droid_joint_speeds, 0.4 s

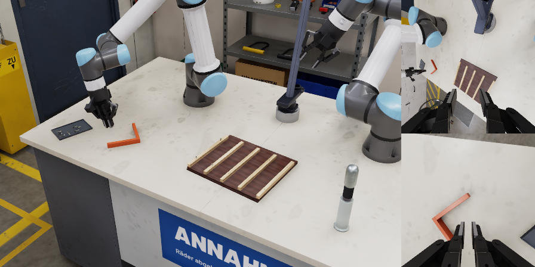R joints -36 12 117 120 80 131, 536 -546 89, -1 22 -98, 22 -95 -22, 13. L joints 11 -49 120 85 63 -150, 209 143 386, 13 -48 -87, -23 84 -50, 42. Camera 1658 630 1026, -71 -46 -54, -54 84 -2

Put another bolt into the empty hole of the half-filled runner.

[-0.14, 0.33, -0.41, -0.19, 0.39, 0.47, 0.86, 0.00, 0.00, 0.00, 0.00, 0.00, 0.00, 0.51]
